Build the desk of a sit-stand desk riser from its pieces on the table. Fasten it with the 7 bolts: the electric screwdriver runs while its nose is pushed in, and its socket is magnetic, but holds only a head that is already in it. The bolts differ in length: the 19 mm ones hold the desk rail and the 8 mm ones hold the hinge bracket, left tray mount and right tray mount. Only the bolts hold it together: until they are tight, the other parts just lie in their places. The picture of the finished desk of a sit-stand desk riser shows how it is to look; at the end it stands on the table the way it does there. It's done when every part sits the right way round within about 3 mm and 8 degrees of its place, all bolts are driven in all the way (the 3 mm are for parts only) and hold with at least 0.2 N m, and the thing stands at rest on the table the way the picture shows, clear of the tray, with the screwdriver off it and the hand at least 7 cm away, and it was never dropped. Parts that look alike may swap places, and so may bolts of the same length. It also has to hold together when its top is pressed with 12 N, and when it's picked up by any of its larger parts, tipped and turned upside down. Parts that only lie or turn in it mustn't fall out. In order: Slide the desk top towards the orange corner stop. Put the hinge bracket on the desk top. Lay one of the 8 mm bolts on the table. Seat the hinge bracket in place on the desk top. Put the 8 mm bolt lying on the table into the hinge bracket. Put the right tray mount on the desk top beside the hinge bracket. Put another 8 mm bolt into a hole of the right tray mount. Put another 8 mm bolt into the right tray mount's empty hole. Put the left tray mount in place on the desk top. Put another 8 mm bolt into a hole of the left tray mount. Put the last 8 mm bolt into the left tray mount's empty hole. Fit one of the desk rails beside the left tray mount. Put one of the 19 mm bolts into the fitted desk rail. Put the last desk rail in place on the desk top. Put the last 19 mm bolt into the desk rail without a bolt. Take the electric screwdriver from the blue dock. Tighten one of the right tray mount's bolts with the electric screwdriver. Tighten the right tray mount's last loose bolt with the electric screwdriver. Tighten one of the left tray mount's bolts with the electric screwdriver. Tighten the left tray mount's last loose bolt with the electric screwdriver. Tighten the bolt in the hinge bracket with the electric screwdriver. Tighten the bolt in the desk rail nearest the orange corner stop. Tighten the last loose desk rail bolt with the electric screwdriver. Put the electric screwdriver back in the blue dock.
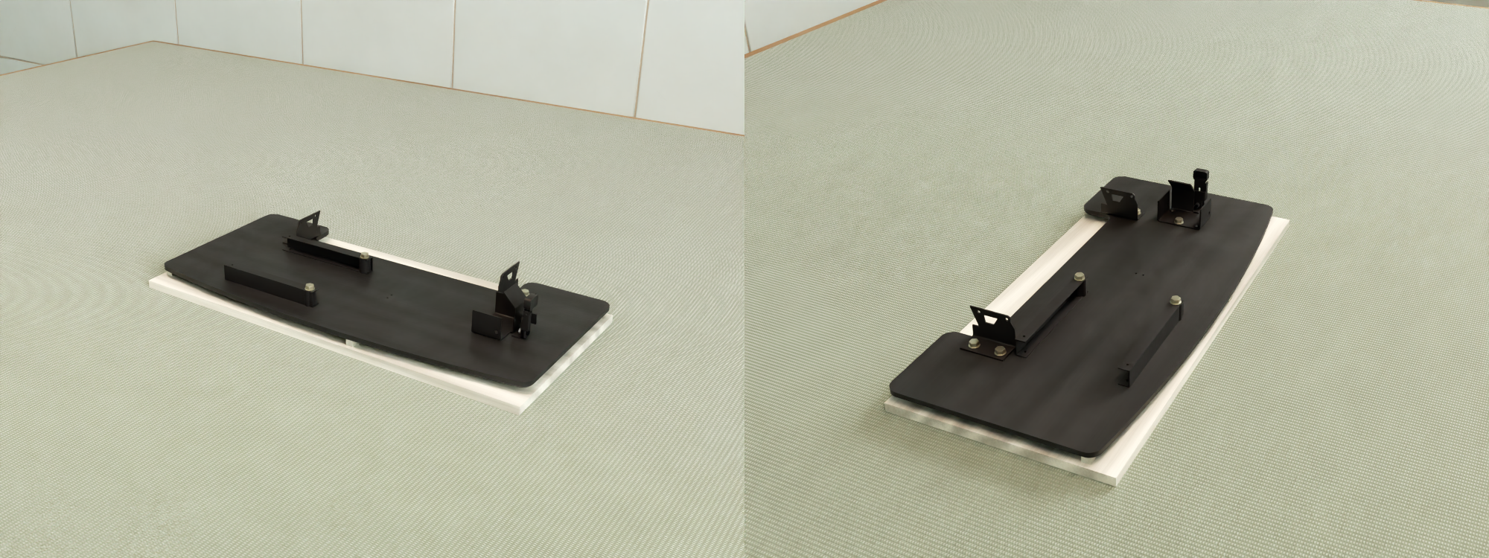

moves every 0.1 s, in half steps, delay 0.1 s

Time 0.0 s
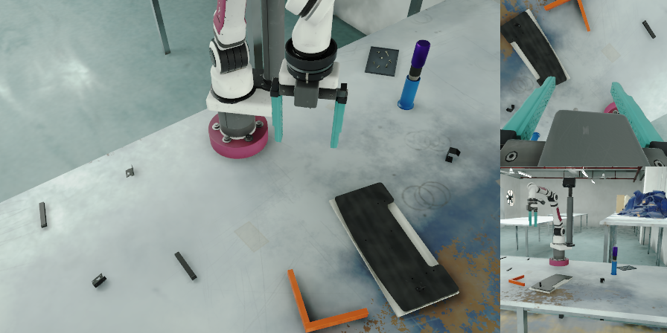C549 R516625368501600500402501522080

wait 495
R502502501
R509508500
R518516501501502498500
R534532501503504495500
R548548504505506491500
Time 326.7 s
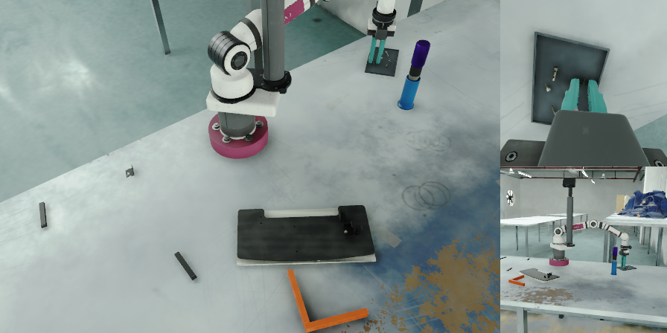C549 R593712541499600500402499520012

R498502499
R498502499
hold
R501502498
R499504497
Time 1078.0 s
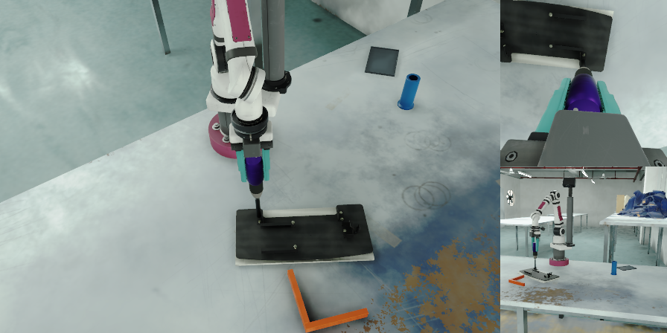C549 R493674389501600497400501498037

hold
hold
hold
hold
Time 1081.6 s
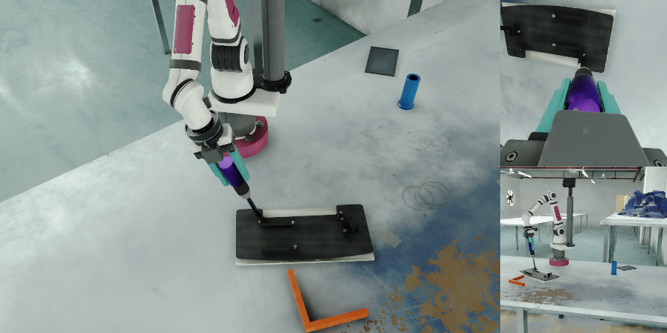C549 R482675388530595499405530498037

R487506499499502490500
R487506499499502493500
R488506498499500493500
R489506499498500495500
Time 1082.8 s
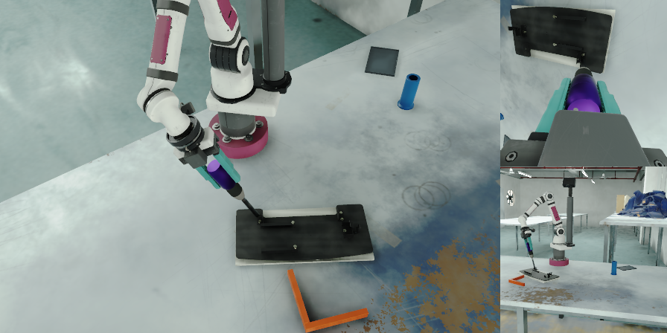C549 R478675388540592498408540498037

R503464499
R509468500504500505500
R516476500508498511500
R524486498510498519500
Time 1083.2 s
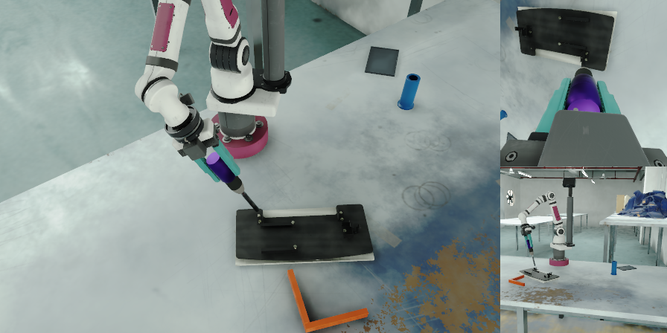C549 R479669389537593500407537499037

R529490493509498525500
R536494488504498530500
R539490483498500531500
R541488480494500527500
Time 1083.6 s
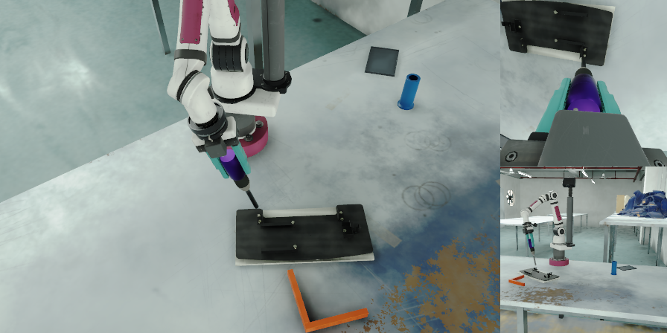C549 R486667387517598505402517499037

R539490480492500523500
R528492483491500516500
R518494489494502510500
R509496496
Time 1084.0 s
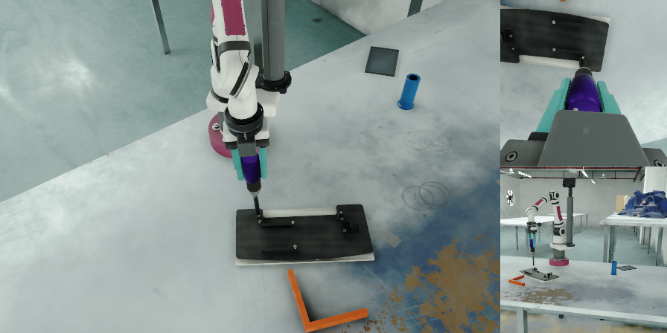C549 R493665383502600500400502499037

hold
hold
hold
hold
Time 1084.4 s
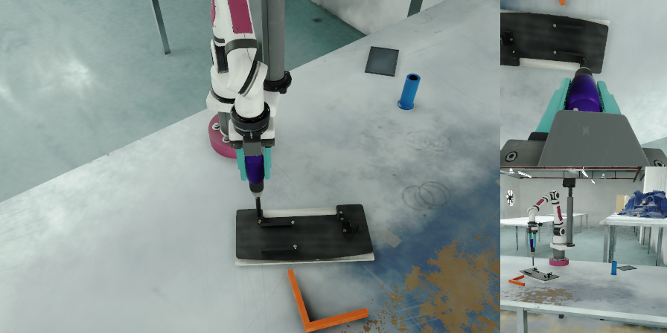C549 R494665383501600500400501499037

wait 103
R500500500
R500510509
R499530522
R498536529
R497522521
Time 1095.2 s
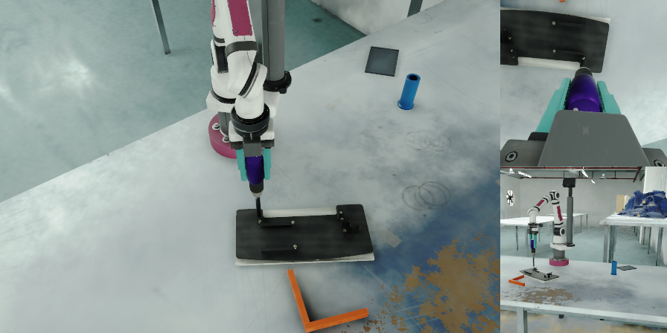C549 R493668385501600500400501499037

hold
hold
R500498500
hold
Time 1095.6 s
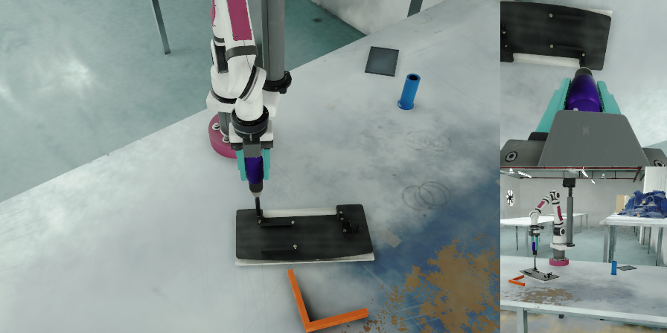C549 R493671388500600500400500499037

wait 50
R503500499501502503500
hold
R503500499
hold
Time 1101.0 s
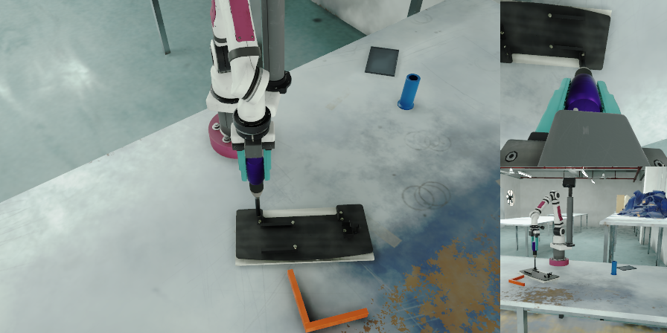C549 R494672388499600500400499500037

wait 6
R500500500
R503502499501498503500
R504502500
hold
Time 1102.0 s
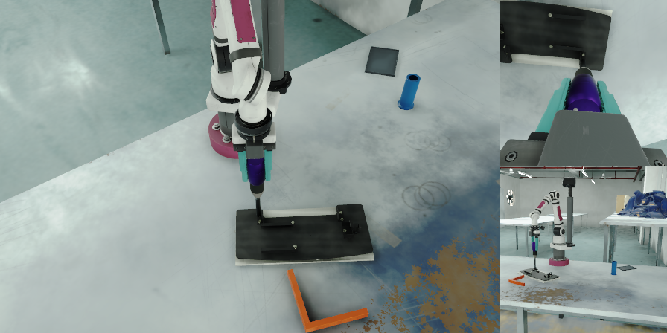C549 R494672388498600501400498499037

R500500500
hold
hold
hold
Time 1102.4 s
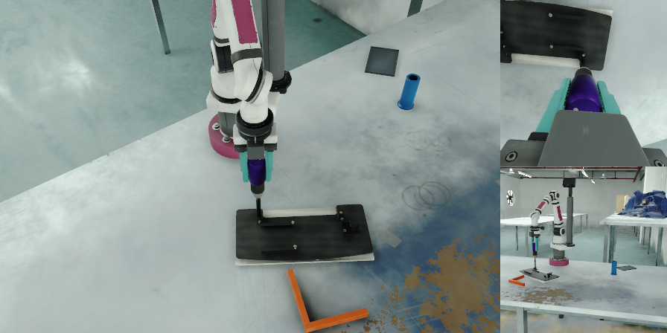C549 R494672388498600501400498499037

hold
hold
hold
hold
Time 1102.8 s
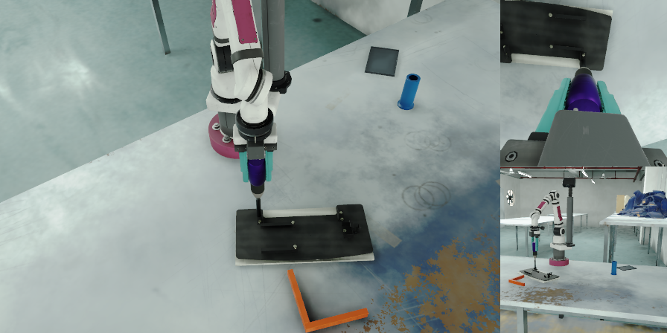C549 R494672388498600501400498499037

hold
R500500500
R500502500
R500502500
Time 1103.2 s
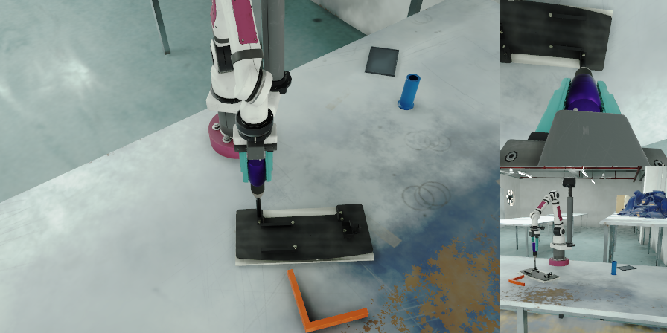C549 R494673388498600500400498499037

R499504502
R499506502
R499508502
hold
